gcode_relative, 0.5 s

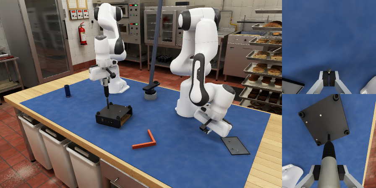R 433 -45 266, 0 0 -100, 98 -18 0, 30. L 281 585 55, 5 -27 -96, -15 -95 26, 2. Camera 1257 891 717, -72 -57 -40, -61 79 -3

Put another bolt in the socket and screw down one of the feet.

T1 G91 G1 X10.9 Y33.3 Z42.8 A0.0 B0.0 C0.0 S0.0
T2 G91 G1 X53.3 Y-93.0 Z24.1 A-12.9 B-12.4 C-14.9 S0.0
